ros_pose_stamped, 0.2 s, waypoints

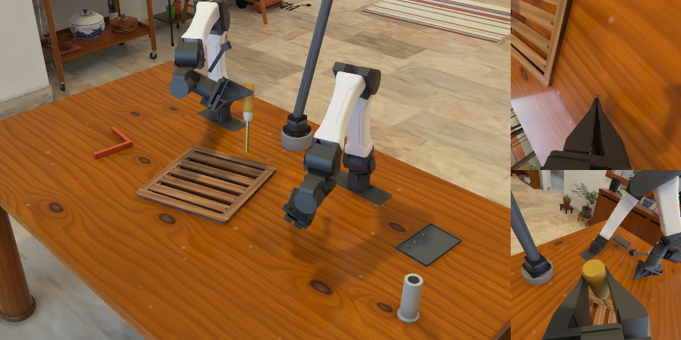R 205 0 254, -46 81 -38, 66 59 46, 31. L 336 285 41, 20 -49 -85, -45 72 -52, 1. Camera 1321 1198 1026, -58 -61 -54, -72 69 -2
right_pose: {position: {x: 0.2055, y: 0.0001, z: 0.2537}, orientation: {x: -0.219, y: -0.800, z: -0.397, w: 0.393}}
right_gripper: {position: 0.0312}
left_pose: {position: {x: 0.3358, y: 0.2854, z: 0.0406}, orientation: {x: -0.255, y: 0.927, z: -0.274, w: 0.033}}
left_gripper: {position: 0.0015}

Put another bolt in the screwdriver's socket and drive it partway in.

right_pose: {position: {x: 0.2055, y: 0.0001, z: 0.2537}, orientation: {x: -0.219, y: -0.800, z: -0.396, w: 0.394}}
right_gripper: {position: 0.0212}
left_pose: {position: {x: 0.3378, y: 0.2403, z: 0.0489}, orientation: {x: -0.315, y: 0.897, z: -0.311, w: -0.018}}
left_gripper: {position: 0.0000}
